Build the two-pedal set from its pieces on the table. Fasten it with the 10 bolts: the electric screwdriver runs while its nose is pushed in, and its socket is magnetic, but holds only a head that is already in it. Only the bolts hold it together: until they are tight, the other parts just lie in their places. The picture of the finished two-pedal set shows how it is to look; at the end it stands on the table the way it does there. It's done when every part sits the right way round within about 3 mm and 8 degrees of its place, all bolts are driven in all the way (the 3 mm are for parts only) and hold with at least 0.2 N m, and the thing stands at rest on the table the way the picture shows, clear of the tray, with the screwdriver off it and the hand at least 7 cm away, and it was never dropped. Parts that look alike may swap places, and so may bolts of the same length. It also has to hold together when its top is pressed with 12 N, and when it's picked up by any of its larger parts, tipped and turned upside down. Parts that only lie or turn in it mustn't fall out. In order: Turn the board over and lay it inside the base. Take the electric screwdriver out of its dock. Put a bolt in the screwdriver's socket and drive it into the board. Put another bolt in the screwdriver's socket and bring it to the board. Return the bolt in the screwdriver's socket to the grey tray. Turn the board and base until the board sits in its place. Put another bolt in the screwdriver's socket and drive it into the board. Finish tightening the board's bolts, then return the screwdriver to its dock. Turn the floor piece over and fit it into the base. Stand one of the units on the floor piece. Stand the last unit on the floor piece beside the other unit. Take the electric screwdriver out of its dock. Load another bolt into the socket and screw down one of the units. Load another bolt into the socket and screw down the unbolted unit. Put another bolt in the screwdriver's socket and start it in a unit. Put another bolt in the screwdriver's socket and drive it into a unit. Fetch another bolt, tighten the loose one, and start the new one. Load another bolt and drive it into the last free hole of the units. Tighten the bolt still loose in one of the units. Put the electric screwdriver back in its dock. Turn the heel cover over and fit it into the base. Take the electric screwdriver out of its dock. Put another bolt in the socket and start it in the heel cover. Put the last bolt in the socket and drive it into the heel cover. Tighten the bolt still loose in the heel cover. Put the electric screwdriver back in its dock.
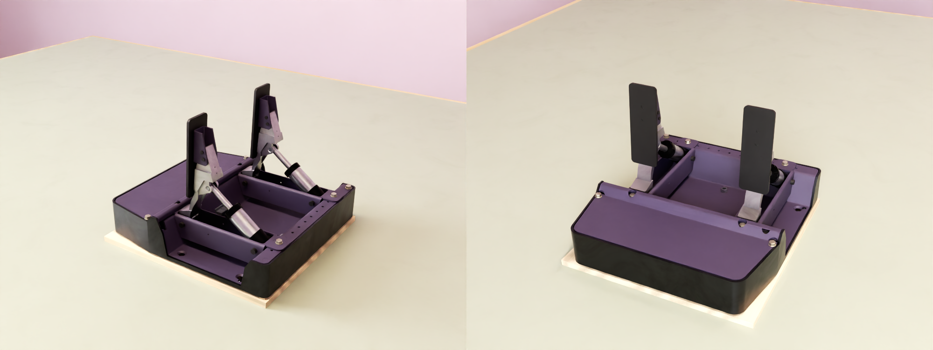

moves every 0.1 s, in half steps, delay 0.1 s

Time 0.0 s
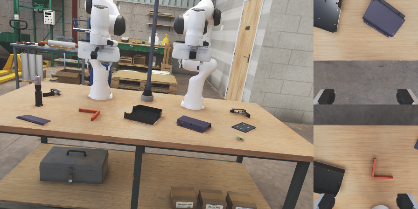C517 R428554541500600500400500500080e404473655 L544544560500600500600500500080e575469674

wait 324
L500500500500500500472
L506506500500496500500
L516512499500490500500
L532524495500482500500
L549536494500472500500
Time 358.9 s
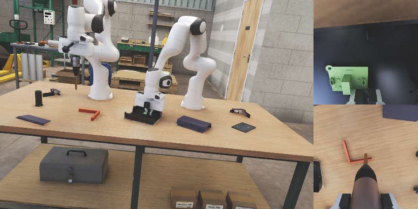C517 R389554572500600500403500523037e393469688 L496629601500600500591500459005e546486643

hold
hold
hold
hold
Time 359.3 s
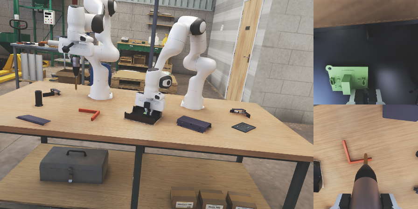C517 R389554572500600500403500523037e393469688 L496629601500600500591500459005e546486643

hold
hold
hold
hold
hold
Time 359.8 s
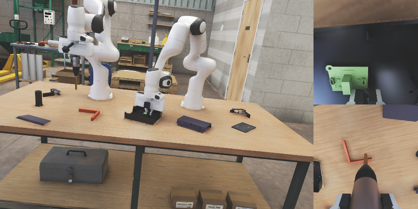C517 R389554572500600500403500523037e393469688 L496629601500600500591500459005e546486643

hold
hold
hold
hold
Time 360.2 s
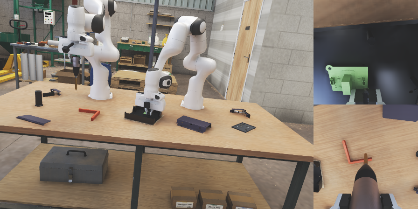C517 R389554572500600500403500523037e393469688 L496629601500600500591500459005e546486643

hold
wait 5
L500500500500500500490
hold
hold
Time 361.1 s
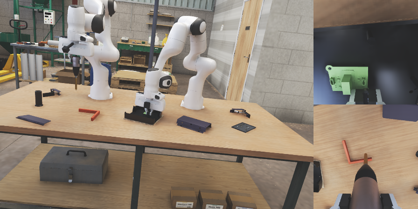C517 R389554572500600500403500523037e393469688 L496629601500600500591500459005e546486643

hold
hold
hold
L502500499
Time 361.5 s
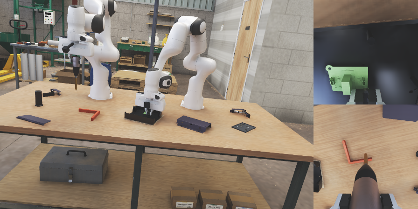C517 R389554572500600500403500523037e393469688 L496629601500600500591500459005e546486643

L502502499
hold
L500504500
hold
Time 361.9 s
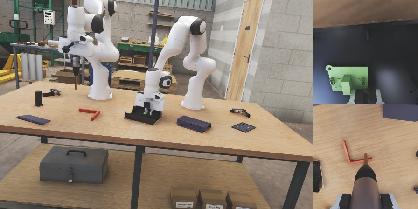C517 R389554572500600500403500523037e393469688 L496629601500600500591500459005e546486643

hold
L500506500
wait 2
L500508500
hold
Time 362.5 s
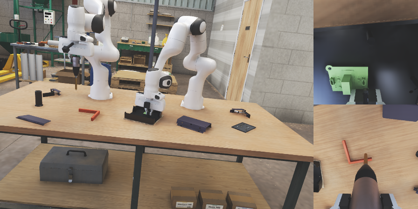C517 R389554572500600500403500523037e393469688 L496629601500600500591500459005e546486643

L500510500
hold
hold
hold
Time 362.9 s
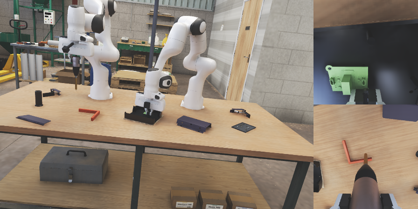C517 R389554572500600500403500523037e393469688 L496629601500600500591500459005e546486643

hold
hold
hold
hold
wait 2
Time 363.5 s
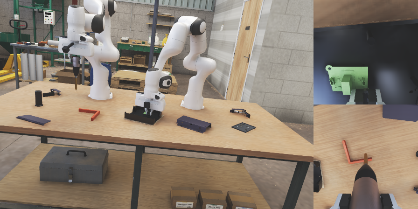C517 R389554572500600500403500523037e393469688 L496629601500600500591500459005e546486643

hold
hold
hold
hold
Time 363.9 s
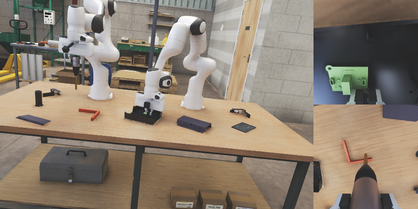C517 R389554572500600500403500523037e393469688 L496629601500600500591500459005e546486643

hold
hold
hold
hold
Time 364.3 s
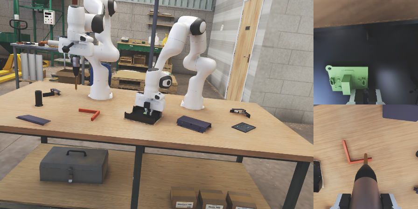C517 R389554572500600500403500523037e393469688 L496629601500600500591500459005e546486643

hold
hold
hold
hold
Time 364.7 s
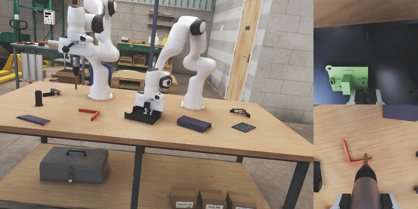C517 R389554572500600500403500523037e393469688 L496629601500600500591500459005e546486643

hold
hold
hold
hold
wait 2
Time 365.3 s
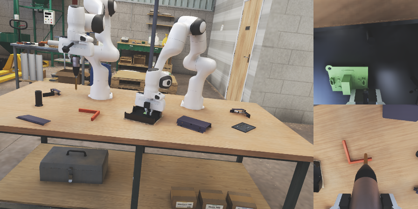C517 R389554572500600500403500523037e393469688 L496629601500600500591500459005e546486643

hold
hold
hold
hold
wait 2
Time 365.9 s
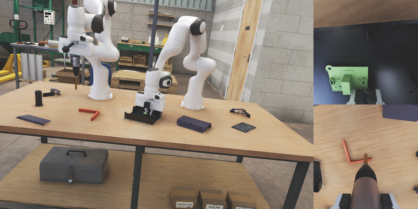C517 R389554572500600500403500523037e393469688 L496629601500600500591500459005e546486643

hold
hold
hold
hold
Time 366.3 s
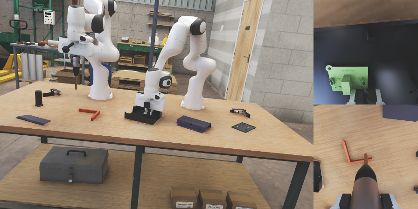C517 R389554572500600500403500523037e393469688 L496629601500600500591500459005e546486643

hold
hold
hold
hold
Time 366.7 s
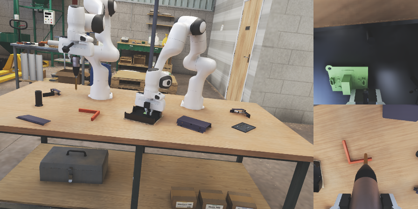C517 R389554572500600500403500523037e393469688 L496629601500600500591500459005e546486643

hold
hold
hold
hold
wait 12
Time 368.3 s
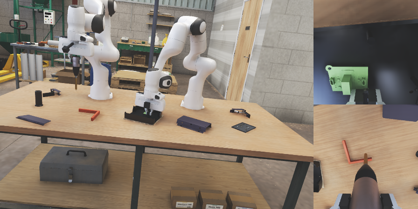C517 R389554572500600500403500523037e393469688 L496629601500600500591500459005e546486643

hold
hold
hold
hold
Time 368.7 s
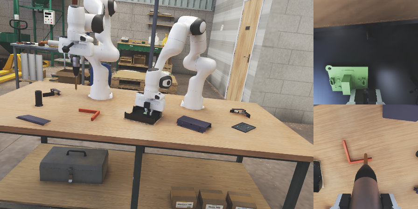C517 R389554572500600500403500523037e393469688 L496629601500600500591500459005e546486643

hold
hold
hold
hold
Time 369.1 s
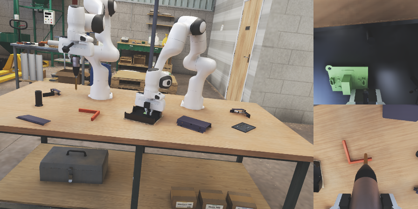C517 R389554572500600500403500523037e393469688 L496629601500600500591500459005e546486643

hold
hold
hold
hold
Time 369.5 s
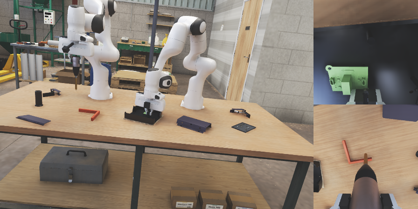C517 R389554572500600500403500523037e393469688 L496629601500600500591500459005e546486643

hold
L502510499499498498500
L502510499499496498500
L502510499500490500500
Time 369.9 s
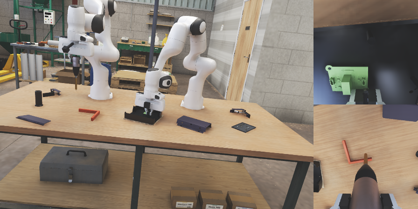C517 R389554572500600500403500523037e393469688 L496629601500600500591500460005e546486643

L502510499500486500500
L502510499500482500500
L502510499500478500500
L502510499499476498500
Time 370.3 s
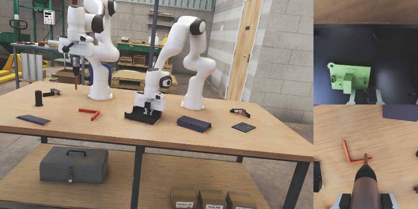C517 R389554572500600500403500523037e393469688 L496629601499600500595500469005e546486643

L502510499499478498500
L502510499500478500500
L502510499500478500500
L502510499499480498500
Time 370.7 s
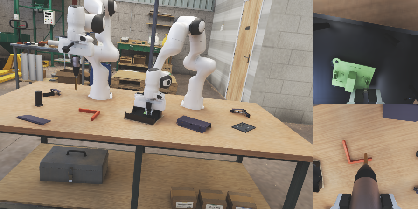C517 R389554572500600500403500523037e393469688 L496629601500600500599500485005e545486644

L502510499499480498500
L502510499500484500500
L502510499500488500500
L502510499500492500500
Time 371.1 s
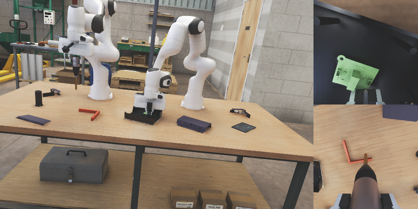C517 R389554572500600500403500523037e393469688 L496629601500600500600500496005e544486645

hold
hold
hold
hold
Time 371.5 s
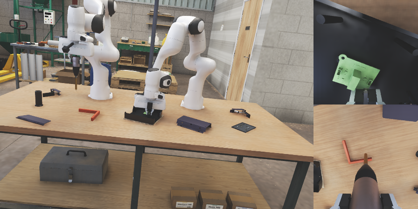C517 R389554572500600500403500523037e393469688 L496629601500600500600500499005e544486645

hold
hold
hold
hold
hold
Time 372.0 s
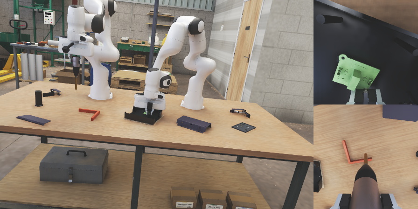C517 R389554572500600500403500523037e393469688 L496629601500600500600500499005e544486645

hold
hold
hold
hold
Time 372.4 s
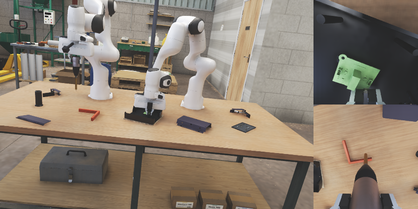C517 R389554572500600500403500523037e393469688 L496629601500600500600500499005e544486645

hold
hold
hold
hold
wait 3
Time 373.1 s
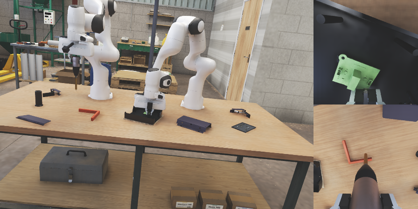C517 R389554572500600500403500523037e393469688 L496629601500600500600500499005e544486645

hold
hold
hold
hold
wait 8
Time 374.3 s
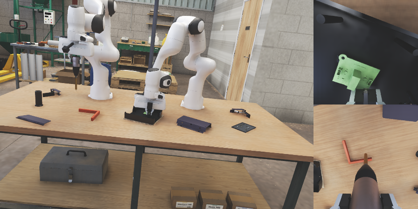C517 R389554572500600500403500523037e393469688 L496629601500600500600500499005e544486645

hold
hold
hold
hold
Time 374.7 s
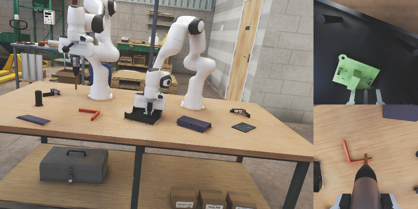C517 R389554572500600500403500523037e393469688 L496629601500600500600500499005e544486645

hold
hold
hold
hold
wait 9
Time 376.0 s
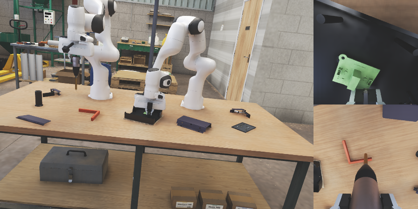C517 R389554572500600500403500523037e393469688 L496629601500600500600500499005e544486645

hold
hold
hold
hold
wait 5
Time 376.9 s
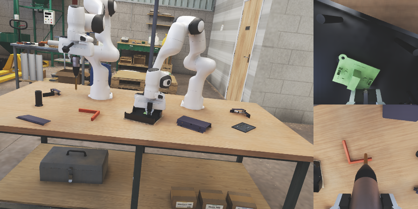C517 R389554572500600500403500523037e393469688 L496629601500600500600500499005e544486645

L502512499
hold
hold
L502514499
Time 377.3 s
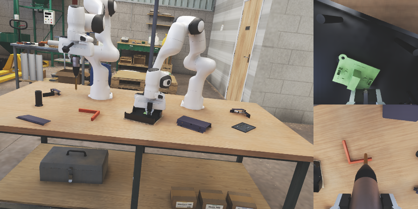C517 R389554572500600500403500523037e393469688 L496629601500600500600500499005e544486645

hold
L502516499
L502518499
hold
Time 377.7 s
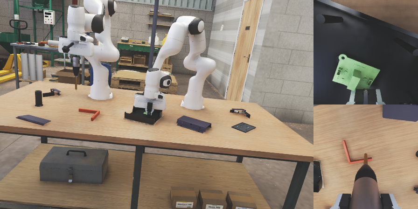C517 R389554572500600500403500523037e393469688 L496629601500600500600500499005e544486645

L502520499499498498500
L502520499499494498500
L502520499500490500500
L503520501500484500500
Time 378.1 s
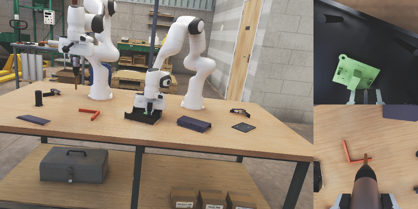C517 R389554572500600500403500523037e393469688 L496629601500600500600500501005e544486645

L503520501499478498500
L503520501499474498500
L503520501499474498500
L503520501499474498500
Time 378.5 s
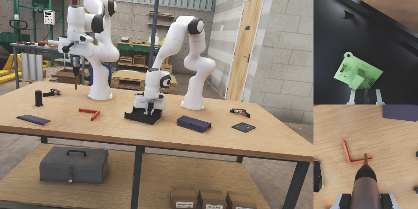C517 R389554572500600500403500523037e393469688 L496629601500600500599500512005e543486646

L503522501500472500500
L503522501500472500500
L503520501499474498500
L503520503499474498500
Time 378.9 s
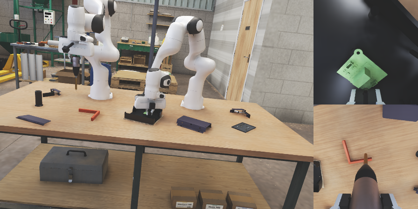C517 R389554572500600500403500523037e393469688 L497629601500600500594500534005e542486647

L503522503500474500500
L503522503500476500500
L501522502499480498500
L501522502499488498500
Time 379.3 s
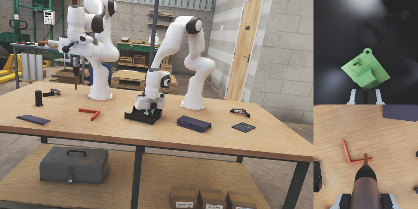C517 R389554572500600500403500523037e393469688 L497629601499600500586501550005e541486648

L501520502499494498500
hold
hold
hold
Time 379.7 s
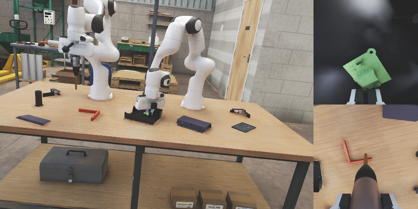C517 R389554572500600500403500523037e393469688 L497629601500600500584500555005e541486648

hold
hold
hold
hold
hold
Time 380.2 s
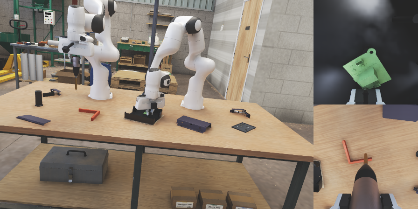C517 R389554572500600500403500523037e393469688 L497629601500600500583500555005e541486648

hold
hold
hold
hold
hold
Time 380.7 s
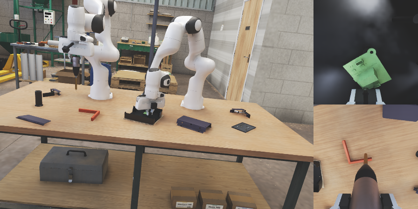C517 R389554572500600500403500523037e393469688 L497629601500600500583500555005e541486648

hold
hold
hold
hold
